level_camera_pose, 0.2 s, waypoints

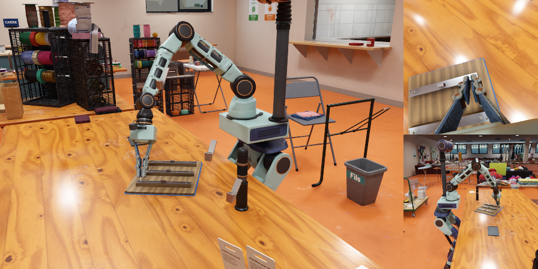R -242 563 1257, -4 88 -47, -100 0 9, 6. Base. Camera 620, -1 31 95, 100 2 0
R439641564496588453400500509006 B500500500

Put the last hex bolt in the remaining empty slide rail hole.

R439642565496588453400500509004
